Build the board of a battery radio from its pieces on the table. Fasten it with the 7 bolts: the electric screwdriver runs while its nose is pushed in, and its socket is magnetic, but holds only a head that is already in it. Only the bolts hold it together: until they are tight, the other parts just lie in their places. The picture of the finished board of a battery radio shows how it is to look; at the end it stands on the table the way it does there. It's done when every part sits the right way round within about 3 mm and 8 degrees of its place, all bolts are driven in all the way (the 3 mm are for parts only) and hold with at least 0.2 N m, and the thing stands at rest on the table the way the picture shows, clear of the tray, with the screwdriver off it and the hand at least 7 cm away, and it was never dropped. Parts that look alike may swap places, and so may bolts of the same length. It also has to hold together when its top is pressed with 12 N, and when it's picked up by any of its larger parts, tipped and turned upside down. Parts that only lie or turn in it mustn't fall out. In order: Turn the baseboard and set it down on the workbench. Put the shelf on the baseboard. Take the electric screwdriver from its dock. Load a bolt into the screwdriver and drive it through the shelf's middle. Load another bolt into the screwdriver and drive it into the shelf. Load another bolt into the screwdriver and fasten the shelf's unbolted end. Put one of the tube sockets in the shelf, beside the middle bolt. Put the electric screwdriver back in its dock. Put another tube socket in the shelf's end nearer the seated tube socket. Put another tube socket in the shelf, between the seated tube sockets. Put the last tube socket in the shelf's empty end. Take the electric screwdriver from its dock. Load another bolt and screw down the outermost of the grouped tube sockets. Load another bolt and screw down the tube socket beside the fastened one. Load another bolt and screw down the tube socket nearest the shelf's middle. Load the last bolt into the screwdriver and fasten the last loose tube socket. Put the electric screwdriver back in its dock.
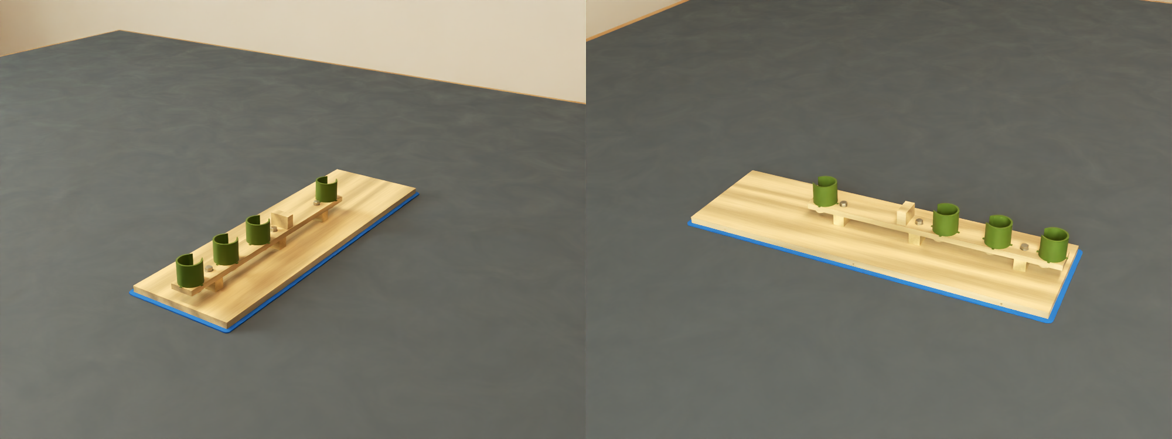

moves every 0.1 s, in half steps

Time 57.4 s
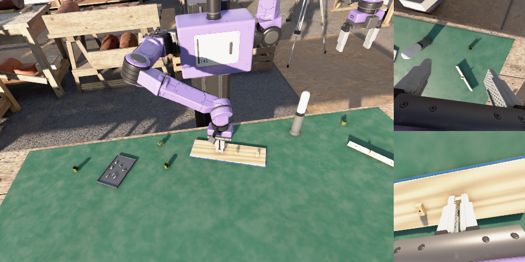C543 R509694421500600500403500523009e436604442 L634608462500600501599499511094e564542506

hold
hold
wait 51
R500502500500500500514
hold
hold
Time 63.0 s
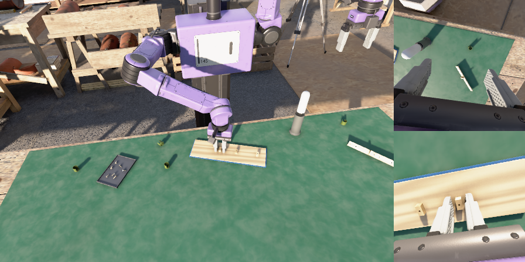C543 R509694421500600500403500523023e436604442 L634608462500600501599499511094e564542506

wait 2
R500498500
R500492500
R498478500e494494503
R498464500
R492452499500504500500
R482444496500508502486
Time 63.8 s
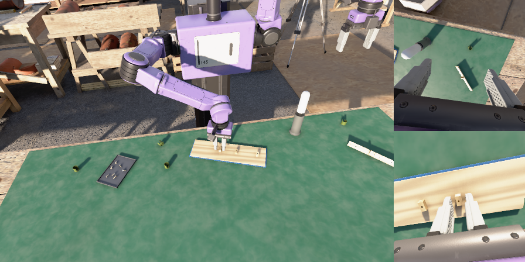C543 R508689421500600500403500524023e434602443 L634608462500600501599500511094e564543507

R465446492502518502500
R445452488502528504500
R422462480503540506500e444472520
R400470477503548508500
R382480471503558508500
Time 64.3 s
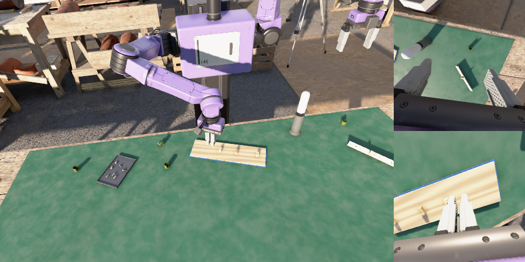C543 R499681419498600501408498539009e426595446 L634608462500600501599500511094e564542506

R371486468501564510500e428482537
R365490465501568512500
R363488465501570512500
R361488463499570514500e439488542
R359488465497570514500
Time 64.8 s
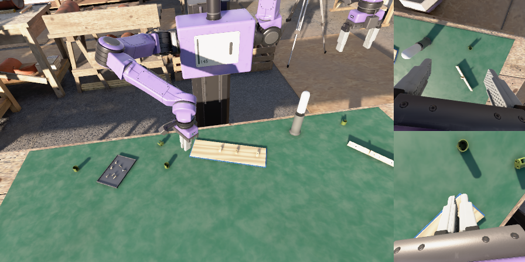C543 R471677412492600504438492578009e412592454 L634608462500600501599500511094e564542506

R359490465496570516500
R359490467496570516500
R359488465496570516500e460498534
R359488463494570515500
R357488463492570515500
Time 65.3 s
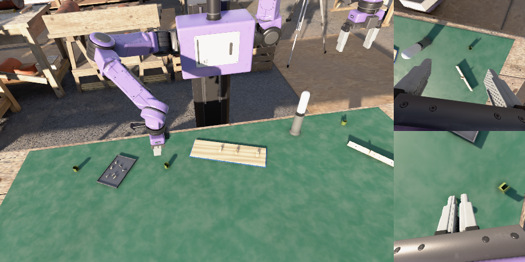C543 R443675405485599507482490598009e402591462 L634608462500600501599500511094e564542506

R357488465492568517500
R365488467492564517500e480502520
R376490471492560515500
R396492475493552513500
R416494481493542511500
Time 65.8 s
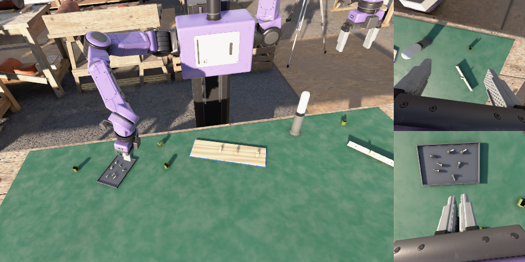C543 R417673399479597510526496596009e398591466 L634608462500600501599500511094e564542506

R439494485493530509500
R459496492495520508500
R476498495
hold
hold
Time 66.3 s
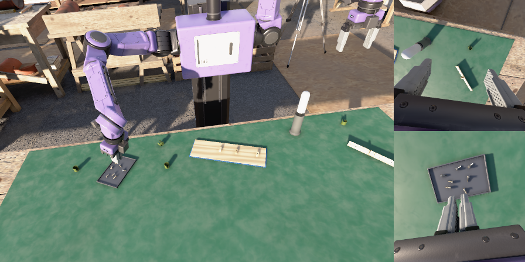C543 R408673397476597510540500592009e398591466 L634608462500600501599499511094e564542506

hold
hold
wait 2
L500502498502502500500
L500504486506508501500
L500512466512520499500e522502478
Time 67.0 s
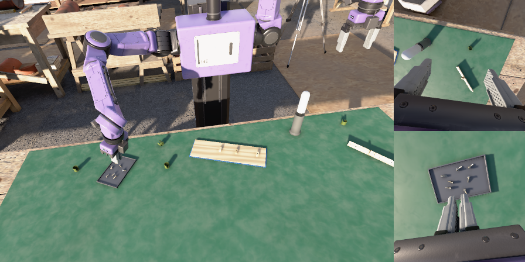C543 R408673397476597510540500592009e398591466 L634608461500600502600499509094e564542506

L496520439520536498500e538508466
L493532411526550499500e555514452
L488540386528564501500e571524437
L484548366528574503500e584536427
L478552349524580505500e593548421
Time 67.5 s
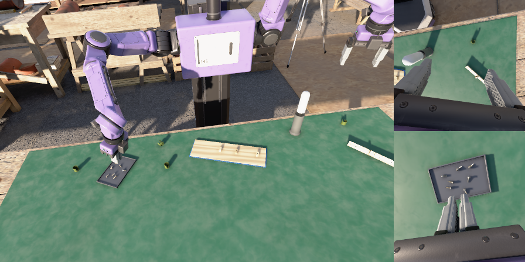C543 R408673397476597510540500592009e398591466 L633614444504598518597501476094e575546496

L477552339515580506500e601562420
L481548337505576507500e605574423
L492538346495566510500e606584431
L513528363487552511500e605590443
R502498500 L538518387481538512500e599594454
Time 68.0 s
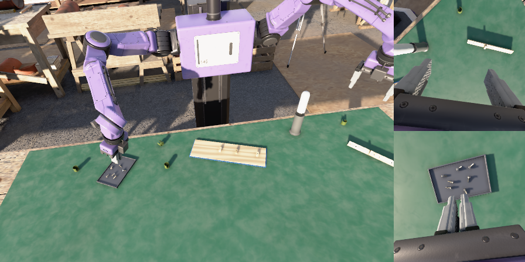C543 R408673397476597510540500592009e398591466 L630623411509598519572507431094e596560481

L565510414477524512500e592592468
L591508443475510509500e583588481
L604506471477498508500e573578492
L605508493481492506500
L592508506485490504500e548552503
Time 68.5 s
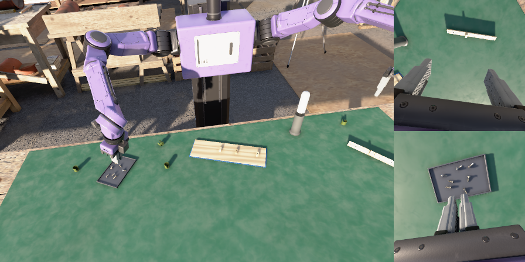C543 R409673397476597510540500592009e398591466 L645625402503600506567502426094e612578476

L569508509490492503500
L541504508494494501500
L522502504
hold
hold
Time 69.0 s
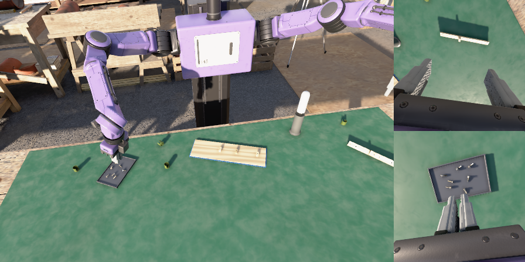C543 R409673397476597510540500592009e398591466 L655626403502600502570500429094e616582476

hold
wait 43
R498500500500504500500 L500502500
R496504498496510500500 L500510500
R494508495492524499500 L500524500500500500460
R491516493484544498500e493508505 L500544500500500500460
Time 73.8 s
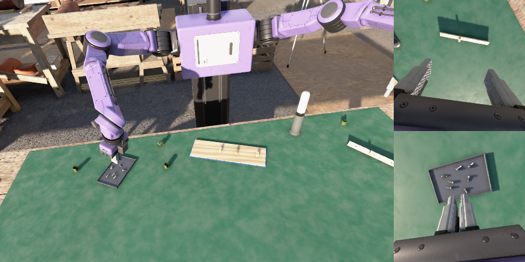C543 R408673396476597510542501591009e398591466 L655627403502600502570500429094e616582476

R487522489478566498500 L500566502500500500460
R481530486470590495500 L500590502500498500465
R478536482467610492500e489508505 L500608502
R474540479465624490500 L500624500
R474544479467630488500 L500628500e522532502
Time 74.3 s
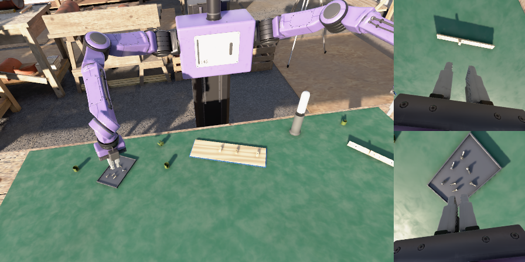C543 R405679394484599504587512547009e396592467 L655644403502600502571500429026e620584479

R474544479469630487500 L500624500
R476540479473622485500 L500610500
R480534482478608484500e494512503 L500590500
R481528486481588486500 L500570500
R487520493487564489500 L500550500
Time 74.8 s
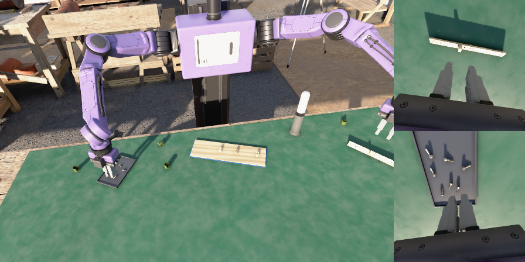C543 R400687390494600495594505467009e396594467 L655666403502600502571500429026e622591477

R490512495493540493500 L500530500
R496504498496520496500 L500516500
R498502498498508498500
hold
R500500500
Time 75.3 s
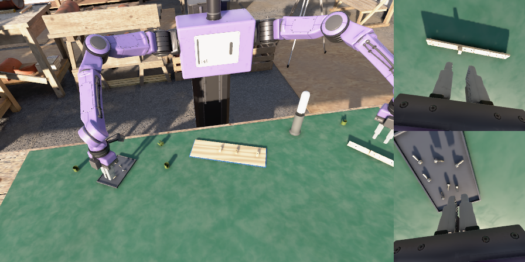C543 R399689389496600493587500451009e395595467 L655670403502600502571500429026e622593477

hold
hold
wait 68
R500502500 L502504502
R500506500 L502510502
R500512502 L504522504502500498500
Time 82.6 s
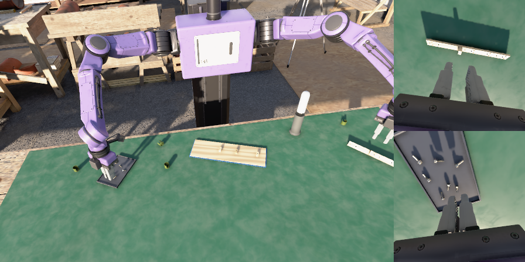C543 R399689389496600493587500451009e395595467 L655671404502600502571500429026e622593477

R500518502500502500500 L506532505502500496500
R500522500 L507546507505502494500
R500524500 L507556507505502494500
R500522500 L507562507505500494500
R500518500 L507562507
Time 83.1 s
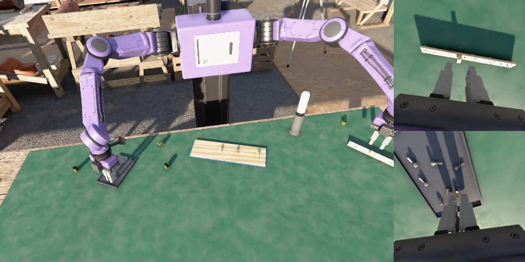C543 R399693389496600493587500450009e396596466 L656680405505600505570500429026e621597475

R500514500 L507558507
R500510500 L505550507500500498500
L504542504
R500502500500500500503 L502534502
R500502500500500500503 L502524502
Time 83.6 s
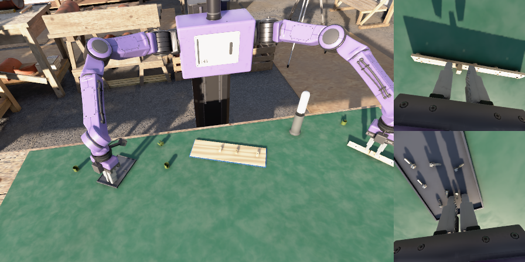C543 R399694389496600493587500450012e397597465 L657690406506600505571499429026e621603473

R500504500500500500496 L500516500
L500508500
hold
hold
hold
R500502500500500500495 L500500500500500500480
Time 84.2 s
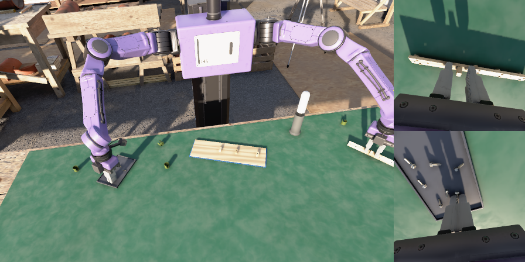C543 R399694389496600493587500450003e397597465 L657691406506600505570499429026e621604473

hold
hold
hold
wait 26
Le489496491
Le478490482
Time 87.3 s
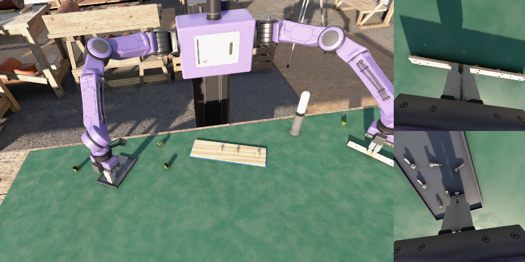C543 R399694389495600493587500450001e397597465 L657691406506600505570499429007e621604473

Le470488477
Le467488474
Le465490474
Le465492472
Le463496472
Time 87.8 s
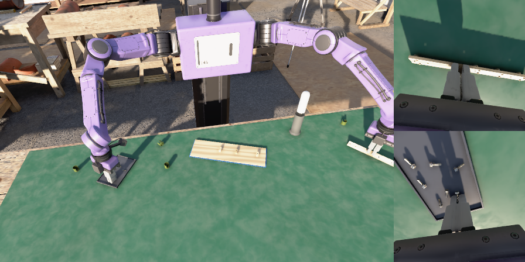C543 R399694389496600493587500450001e396598465 L657691406506600505571500429007e614601468

Le463500474
R498500500 L500496498
R498496500 L500490500
R498486500 L500476500
R500474502 L498458500
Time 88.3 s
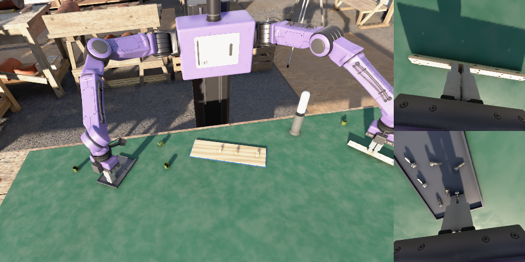C543 R399694389496600493587500450001e396597466 L657689406506600505570499429007e609600465

R506462503 L490442499
R512452501500502496500 L478434496498498502500
R528450501503504492500 L457434491496496504500
R548454501504508484500 L437442487493492507500
R576464502507514477500 L413456483491490509500
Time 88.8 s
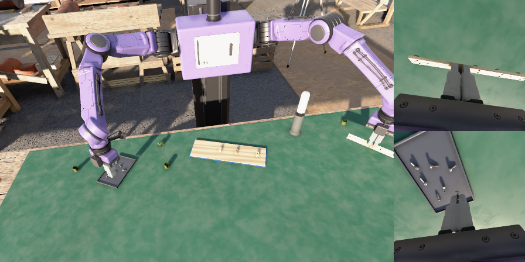C543 R404685389500600494585497448001e396594468 L650677404504600502572499431007e607589467

R602476505507518469500e503496494 L392468476489488513500e457432503
R624486505510522463500 L374478472486486515500
R636494505512524459500 L362484469486486515500
R644496505515526455500 L356488471484484514500
R650496504517526456500e519516474 L356488471484484514500
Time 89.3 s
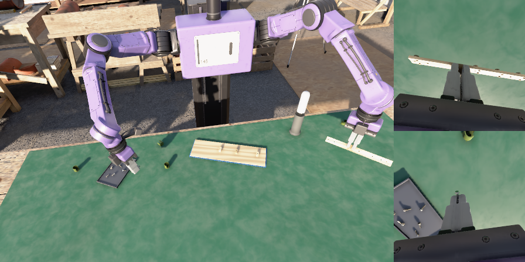C543 R429682390525597500573481435001e398593465 L625673399496600493579499438007e597577468

R652496504519526456500 L356488473482484514500
R652496504521524456500 L358488477482484514500
R650496504521524456500 L357490483482484514500
R648494506523524456500 L358490489483484512500
R648492506525524456500e527534469 L360492497481484512500
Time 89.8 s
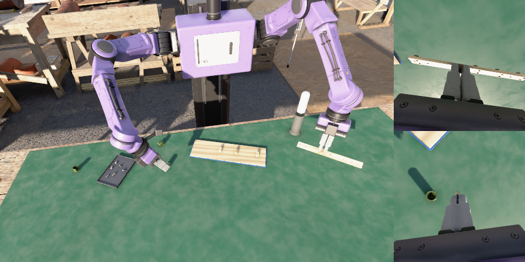C543 R459681391552585506554473420001e403596458 L596671394488597480585499448007e587568470

R648492506525522456500 L362492507481484512500
R648492506527520457500 L363496518481484512500e449462527
R648492506529520457500 L365498524481486512500
R648492506531518457500 L366500534481486510500
R646492504531518459500 L369502542481486510500
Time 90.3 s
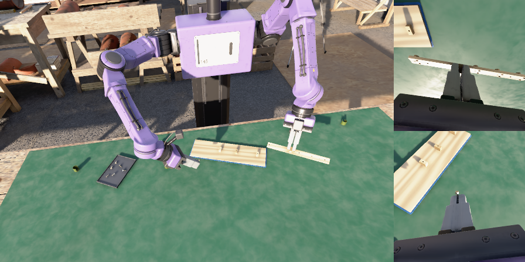C543 R485680392573567512537476410001e411604452 L572670397484593466590499456007e577560475

R646492504533516459500 L370502550481484510500
R644492505533516459500 L371504555481484510500
R638492505532514461500 L373504559479484510500
R630492504532512463500 L373504561479484508500
R614492502527508469500 L377506559479486508500e479496504
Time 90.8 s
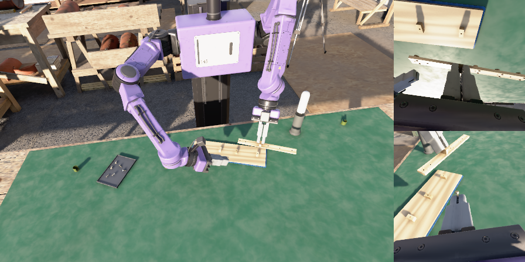C543 R515678393590540518523491403001e423615445 L544671409484585451595500468007e571555480

R596494502525506473500 L383508556481486506500
R572496504518506480500 L396514549483488506500e473514485
R550498503514504485500 L413522541485490504500
R530496501 L432530533489492505500
L451536523492494503500
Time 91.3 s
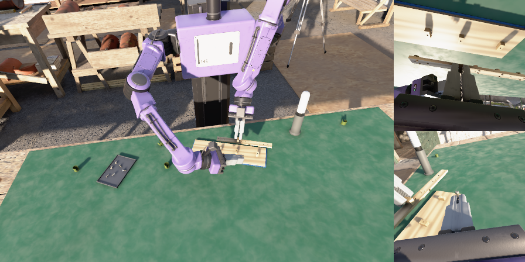C543 R528677393595527519520499402001e432623443 L525675418485579441597500476007e564557478

L470540515
R502500500 L485540506
L494534503
L500524500
L502514500
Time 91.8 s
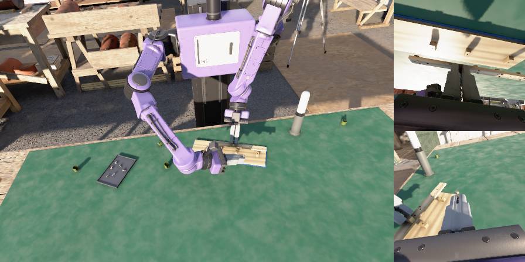C543 R528677393595526519520499402001e432623443 L522682419486578439597500477007e562563472

L502506500
hold
hold
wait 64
L500502500
L500506500
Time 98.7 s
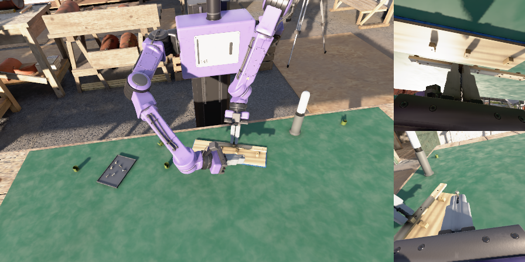C543 R528677393595526519520499402001e432623443 L522682419485578439597500477007e562564472

L500512500498500500500
L500518500
L500522498498500502500
L500524498498500502500
L500522498
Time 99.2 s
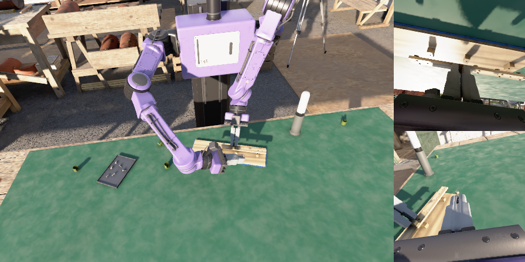C543 R528676393595526519520499402001e432623443 L522685419485578439597500477007e562567469

L500518500
L498512500
L500508500
hold
hold
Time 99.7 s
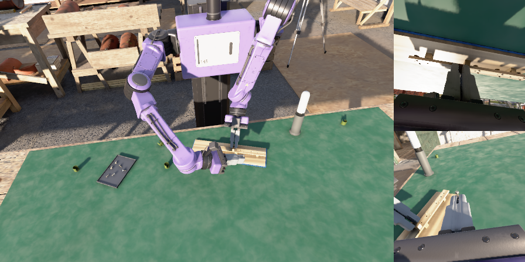C543 R528676393595526519520499402001e432623443 L522688419485577438597500477007e562570467

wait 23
L500500500500500500513
hold
hold
hold
L500498502
L500494502
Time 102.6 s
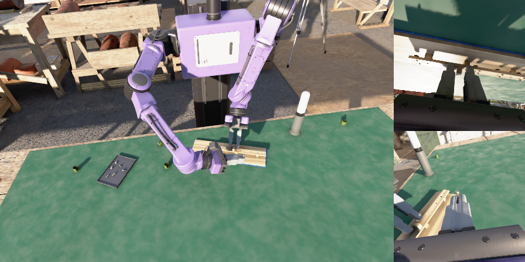C543 R528677393595526519520499402001e432623443 L522689419485577438597500477020e562570467

L500486502
L502476504
L504464504500502500500
L508450503500504496500
L515442496501510492536
